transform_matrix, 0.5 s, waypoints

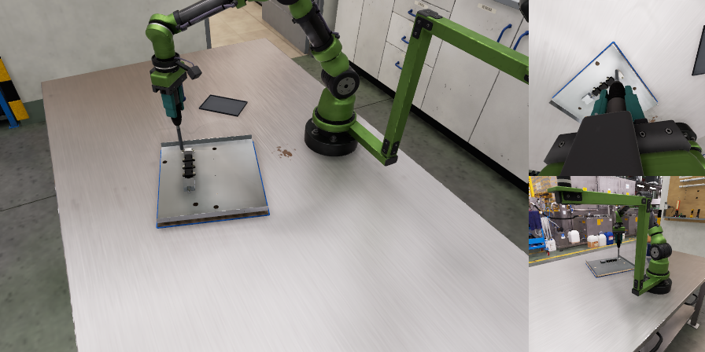R 449 -124 170, 0 0 -100, -71 -70 0, 30. Camera 634 802 752, -33 -66 -67, -90 44 0
matrix: 0.703 -0.711 -0.002 0.449 -0.711 -0.703 0.000 -0.124 -0.001 0.001 -1.000 0.170; gripper: 0.030

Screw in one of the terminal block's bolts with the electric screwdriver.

matrix: 0.706 -0.708 0.010 0.448 -0.708 -0.706 -0.010 -0.123 0.015 0.000 -1.000 0.164; gripper: 0.000
